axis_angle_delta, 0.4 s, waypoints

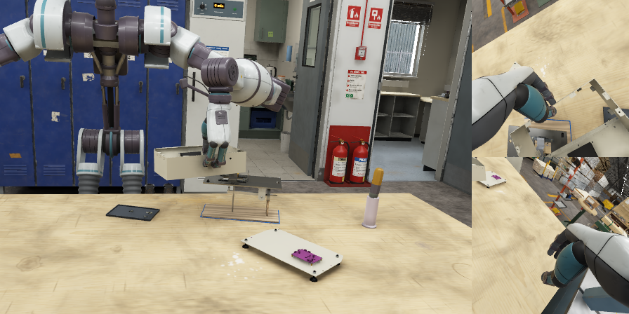R 598 -303 274, 0 0 -100, 87 50 0, 47, tips 21 24 153, 30 91 155, 6 92 154. L 598 340 227, -48 -11 -87, -84 -21 50, 2, tips 22 -46 153, 30 -68 154, 5 -69 154. Base. Camera 1784 187 532, -95 19 -24, 18 98 6

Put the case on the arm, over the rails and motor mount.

right position: 0.0 0.0 0.0; rotation: -0.95 0.30 -0.08 0.1; gripper: 4.6; thumb: 0.0 0.0 -0.1; index: 0.0 -0.1 0.0
left position: -4.7 8.2 1.0; rotation: -0.03 0.07 -1.00 18.7; gripper: 0.0; thumb: 0.0 -1.7 -0.6; index: -0.1 1.1 -0.4; middle: 0.1 0.8 -0.4
base: 0.0 0.0 0.0
